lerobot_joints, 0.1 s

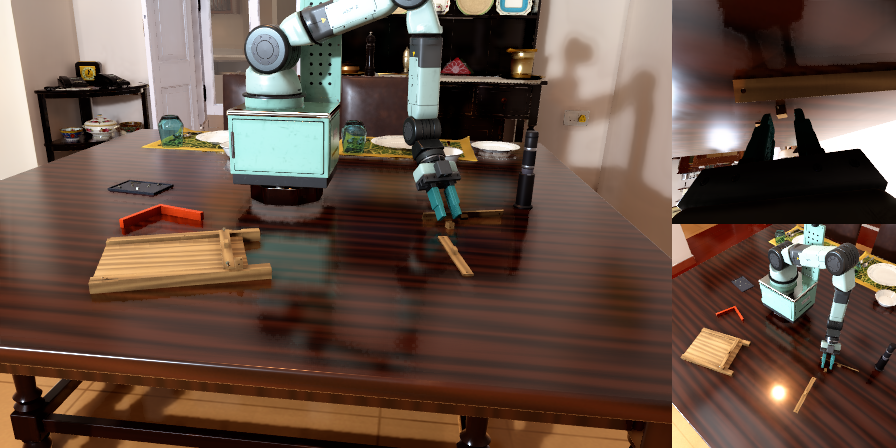R joints -83 62 -1 118 55 -40 0, 183 418 32, 59 31 -74, -46 89 0, 30. Camera 1436 313 429, -94 -12 -33, -13 99 1
{"j1.pos": -83.3, "j2.pos": 61.6, "j3.pos": -1.2, "j4.pos": 117.5, "j5.pos": 55.4, "j6.pos": -40.4, "j7.pos": -0.2, "grip.pos": 32}

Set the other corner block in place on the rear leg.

{"j1.pos": -83.1, "j2.pos": 63.0, "j3.pos": -1.0, "j4.pos": 116.8, "j5.pos": 54.6, "j6.pos": -41.0, "j7.pos": 0.6, "grip.pos": 32}
